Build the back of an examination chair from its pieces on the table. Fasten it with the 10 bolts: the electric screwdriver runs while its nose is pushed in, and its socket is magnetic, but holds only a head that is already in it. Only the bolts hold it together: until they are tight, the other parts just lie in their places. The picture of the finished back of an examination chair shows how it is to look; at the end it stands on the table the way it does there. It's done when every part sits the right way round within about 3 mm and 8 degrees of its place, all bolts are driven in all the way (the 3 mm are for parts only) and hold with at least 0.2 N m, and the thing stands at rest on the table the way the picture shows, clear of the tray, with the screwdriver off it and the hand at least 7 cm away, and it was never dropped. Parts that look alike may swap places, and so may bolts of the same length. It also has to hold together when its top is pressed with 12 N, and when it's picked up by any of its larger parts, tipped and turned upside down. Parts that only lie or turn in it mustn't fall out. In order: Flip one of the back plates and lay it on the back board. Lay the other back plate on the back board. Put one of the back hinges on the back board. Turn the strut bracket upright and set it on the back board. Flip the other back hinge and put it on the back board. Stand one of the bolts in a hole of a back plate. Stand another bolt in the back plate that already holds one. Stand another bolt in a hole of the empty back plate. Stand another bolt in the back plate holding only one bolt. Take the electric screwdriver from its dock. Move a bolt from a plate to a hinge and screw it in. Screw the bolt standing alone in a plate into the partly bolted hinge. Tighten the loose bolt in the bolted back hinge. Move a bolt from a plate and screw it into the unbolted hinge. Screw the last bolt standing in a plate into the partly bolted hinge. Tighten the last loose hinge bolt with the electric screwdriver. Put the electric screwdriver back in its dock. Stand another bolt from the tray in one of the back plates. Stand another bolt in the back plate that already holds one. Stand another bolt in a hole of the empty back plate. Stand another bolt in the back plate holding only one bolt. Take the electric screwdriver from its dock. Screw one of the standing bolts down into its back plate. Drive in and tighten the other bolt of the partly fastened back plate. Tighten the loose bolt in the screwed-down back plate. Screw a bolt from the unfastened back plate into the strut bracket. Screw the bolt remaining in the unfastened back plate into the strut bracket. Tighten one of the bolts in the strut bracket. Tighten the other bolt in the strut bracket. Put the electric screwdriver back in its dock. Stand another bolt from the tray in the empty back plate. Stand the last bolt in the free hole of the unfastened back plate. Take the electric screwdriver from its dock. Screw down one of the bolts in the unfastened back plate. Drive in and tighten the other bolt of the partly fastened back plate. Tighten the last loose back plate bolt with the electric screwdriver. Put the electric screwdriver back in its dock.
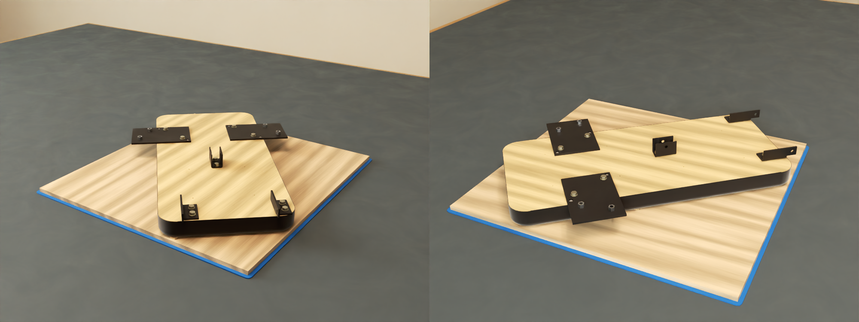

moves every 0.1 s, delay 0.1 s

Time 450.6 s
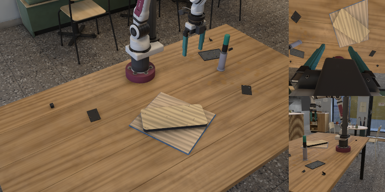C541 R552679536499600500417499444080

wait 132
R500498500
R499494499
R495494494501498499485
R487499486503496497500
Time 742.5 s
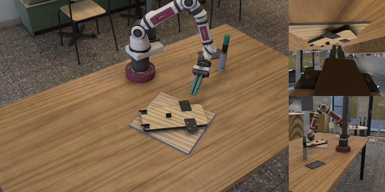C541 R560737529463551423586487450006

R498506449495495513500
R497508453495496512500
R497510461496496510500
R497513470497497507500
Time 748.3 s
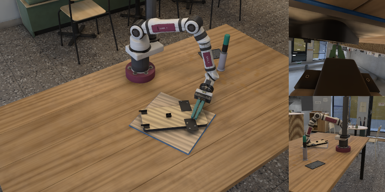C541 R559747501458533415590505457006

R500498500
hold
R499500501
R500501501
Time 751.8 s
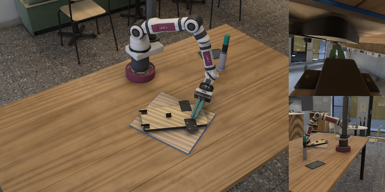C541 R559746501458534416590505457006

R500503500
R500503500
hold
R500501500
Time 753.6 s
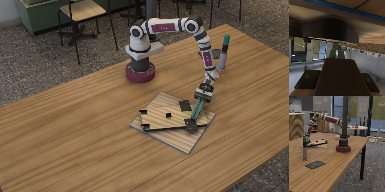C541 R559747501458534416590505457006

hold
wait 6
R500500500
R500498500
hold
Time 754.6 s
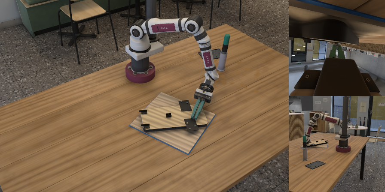C541 R559747501458534416590505457006

hold
hold
R500502500
R500503500
R500503500
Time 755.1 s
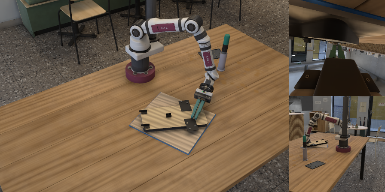C541 R559747501458534416590505457006

hold
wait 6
R500501500
R500498500
R500497500
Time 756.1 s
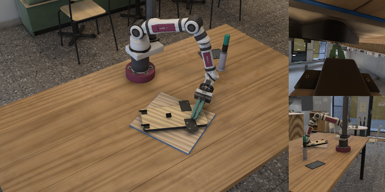C541 R559747501458533415590505457006

hold
R500500500
R500502500
R500503500
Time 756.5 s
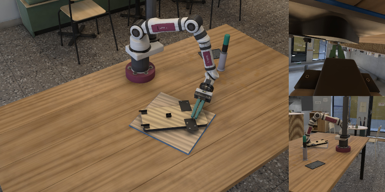C541 R559746501458534416590505457006

R500503500
R499502500
hold
hold
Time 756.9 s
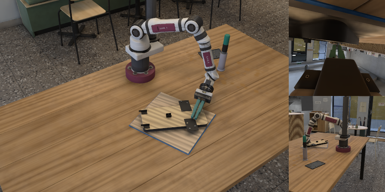C541 R559747501458533416590505457006

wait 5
R500500500
R500498500
hold
hold
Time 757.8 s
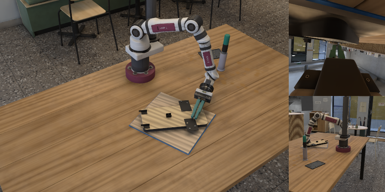C541 R559746501458534416590505457006

R499501500
R499503501
R500503501
R500502500
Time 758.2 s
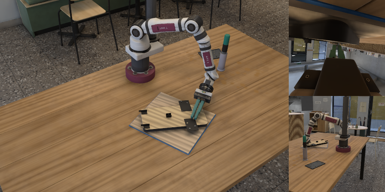C541 R559747501458534416590505457006

R500501500
hold
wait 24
R500500500500500500514
R500500500500500500504
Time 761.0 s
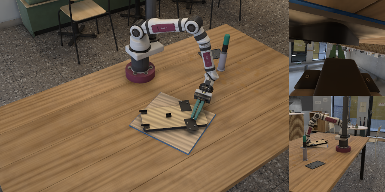C541 R559747501458534416590505457006

hold
hold
hold
hold
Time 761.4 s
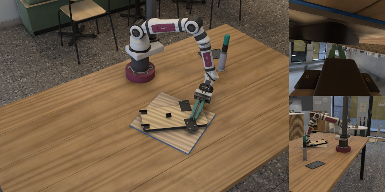C541 R559747501458534416590505457010

hold
hold
R500499500
R501494502
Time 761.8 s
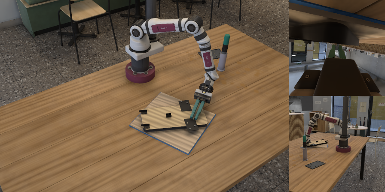C541 R559747501458534416590505457010

R502487503500500500504
R503478502
R503468502
R503459505
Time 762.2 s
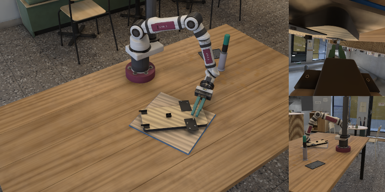C541 R559742502459534416590505458013

R503453509500501500497
R502451512
R500451515501501500500
R500452518502501499500
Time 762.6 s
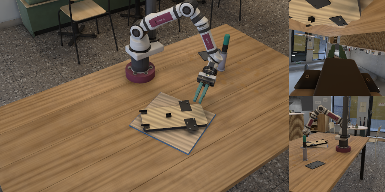C541 R561722506459535416590504458011

R502456523503501498500
R505461531506502498500
R509469538508501497500
R515483544510500495500
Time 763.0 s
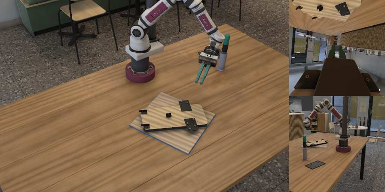C541 R561704514460540418590504457011

R521494547512500494500
R524500548513500495500
R525503549513499495500
R524504551513498494500
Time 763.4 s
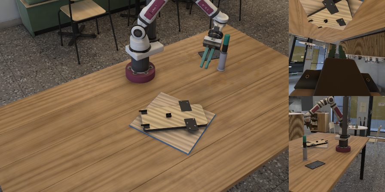C541 R569698534464555425591503459011

R522504552513498494500
R521504553514498495500
R520504553514497495500
R519505553513497495500
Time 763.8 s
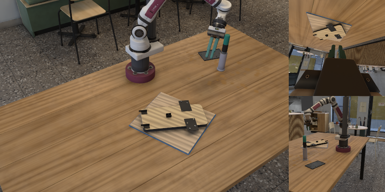C541 R580699558472572437593504463011

R517505554514497495500
R515504553514496495500
R514503552514496495500
R515502552514496495500
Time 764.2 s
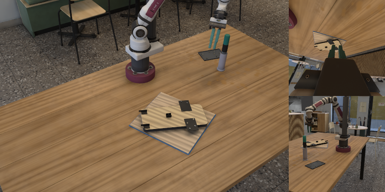C541 R587701581481585451595503469011

R515502553514496495500
R513501554514496495500
R510501556514496496500
R508502557514495496500
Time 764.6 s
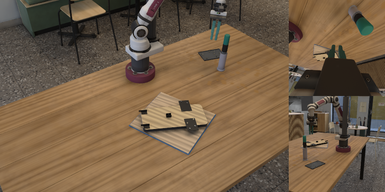C541 R593701604490594467597502475011

R507504558514495496500
R506506556513495497500
R507511552512496497500
R510520549512496497500
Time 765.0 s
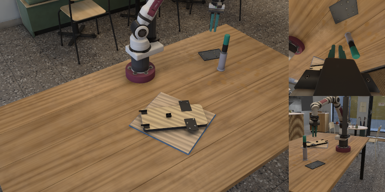C541 R596702625496598482598501481011

R511529545511496498500
R511536539509497498500
R509541532508498498500
R508545527506499498500
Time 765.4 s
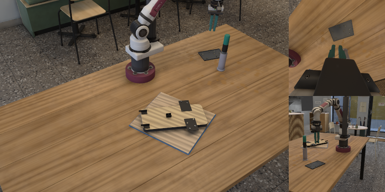C541 R600715647499600497599500488011

R508547522505499498500
R508547517504500498500
R507544512504500499500
R505538509503500499500
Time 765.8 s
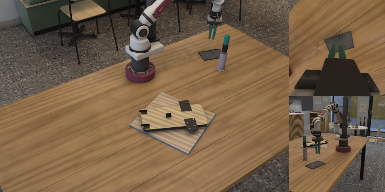C541 R604734657501600504599499489011

R503531506
R501522503
R499514501
hold
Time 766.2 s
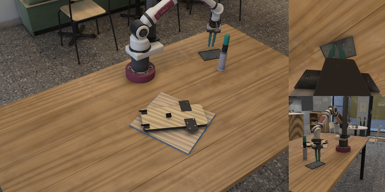C541 R605748659501600506599499489011

hold
hold
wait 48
R500501500
R500503499500501500500
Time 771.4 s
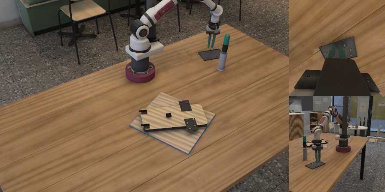C541 R605749659502600506599499489011

R499505496501502499500
R498508493501502499500
R497511493500502500500
R497513495
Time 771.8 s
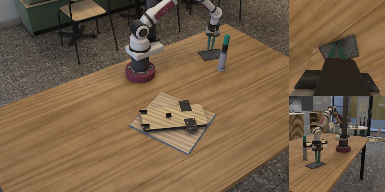C541 R604752657503600507599498487011

R498512497
R500509499
R501506500
hold
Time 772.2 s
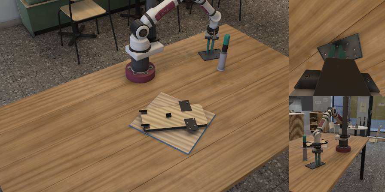C541 R603757656503600507599498486011

hold
R500501500500500500489
hold
hold
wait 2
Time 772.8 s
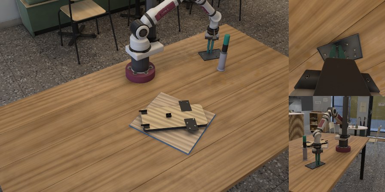C541 R603757656502600507599499486006

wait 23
R500500499
R499496498
R497491494499501501500
R492487485496502502500
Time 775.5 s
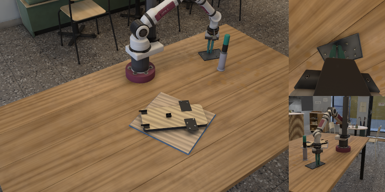C541 R603757656503600507599498486006

R486486475494502503500
R480485465492502503500
R474485459490503504500
R471488456489503505500
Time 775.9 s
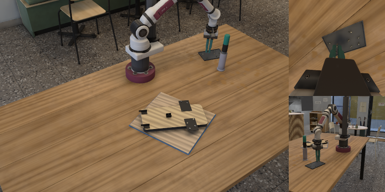C541 R598750646500600500599500483006

R470490455488503506500
R469490454488504506500
R469491453488504506500
R468493453487503506500
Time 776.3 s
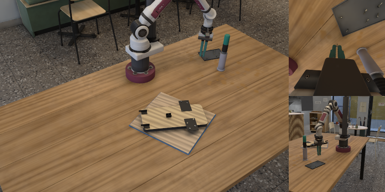C541 R585745627493599485597503478006

R468493452486503506500
R468493452486503506500
R468494452485503507500
R469494451484503507500
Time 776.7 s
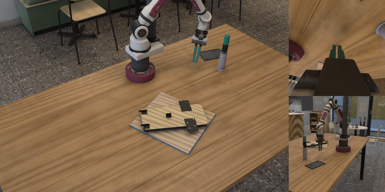C541 R571742606485594469596506472006

R472494451483503507500
R474495450483503507500
R475495450482502506500
R476494450481501506500
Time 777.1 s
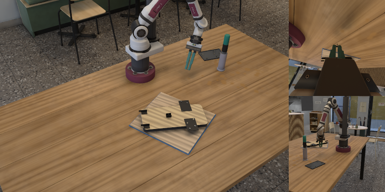C541 R559740585474582450593509466006

R477492449481500506500
R479491449481499505500
R481492449481498505500
R487493447482497505500
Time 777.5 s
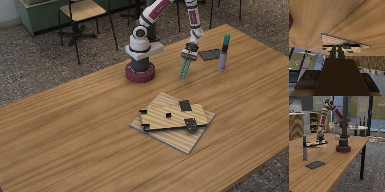C541 R550737566467567433592508463006

R494494446483495504500
R500498447485494502500
R504504449488494501500
R506510453491494501500
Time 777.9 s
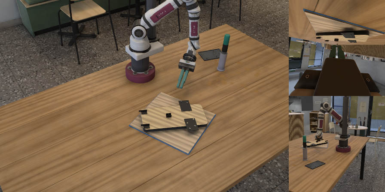C541 R545735541467545417594504466006

R506514458492494501500
R504516467494495500500
R503517477497496500500
R502515488
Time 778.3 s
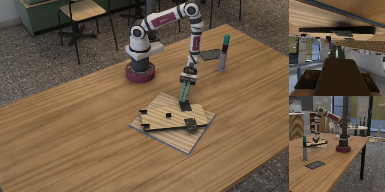C541 R547741523472535410596502471006

R501512495499499500500
hold
R501502500
hold
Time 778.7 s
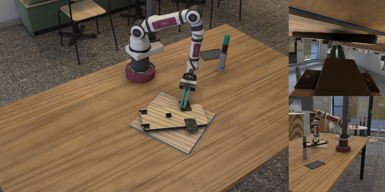C541 R547746519474533409596502473006

hold
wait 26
R501501499
R501503499
R501503500
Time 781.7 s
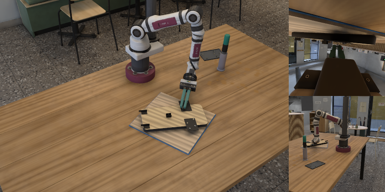C541 R548746519474533409596502473006

R501504500
R501505499
R501503499
R501503500501499499500
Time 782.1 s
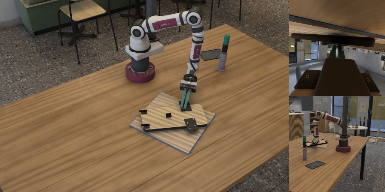C541 R548747519474532409596502473006

hold
hold
hold
hold
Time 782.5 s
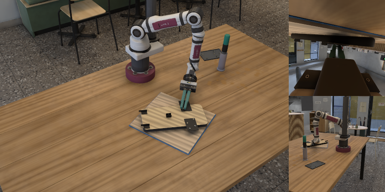C541 R548747519474532409596502473006

hold
hold
R501500499
R501499499
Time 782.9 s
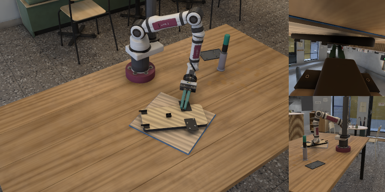C541 R548747519474532409596502473006

R500498499
hold
R500501500
R500503500
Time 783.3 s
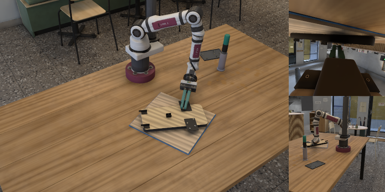C541 R548747519475533409596502474006

R501503499
hold
R501503500
hold
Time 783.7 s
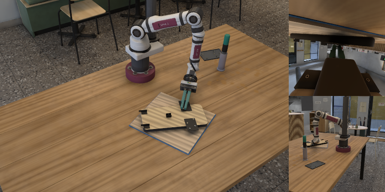C541 R548747519474533409596502473006

hold
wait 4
R501501500
R502499500
R501498501
